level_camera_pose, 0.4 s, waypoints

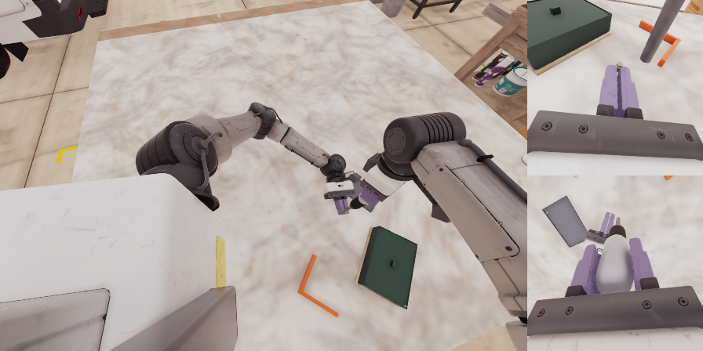R 265 395 137, 11 98 -19, -83 -1 -56, 34. L 283 622 150, 10 14 -98, -99 0 -10, 2. Base. Camera 1456, 0 91 42, 100 0 0
R566599284511598481417499444034 L571655287510514402401500490002 B500500500

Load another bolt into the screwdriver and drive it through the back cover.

R571600285511598481417499444013 L571655287510514402401500490003
